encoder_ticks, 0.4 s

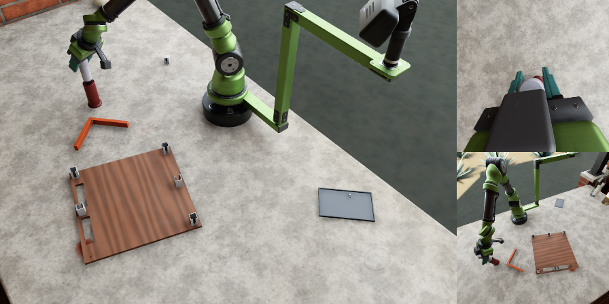R joints 29 15 -6 113 -48 33 58, 345 -324 162, 20 -54 -82, -94 -34 -1, 39. Camera 659 857 970, -41 -54 -74, -79 61 0
2380,2214,1980,3338,1502,2426,2714,39

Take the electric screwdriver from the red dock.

2397,2166,2000,3293,1552,2516,2595,29
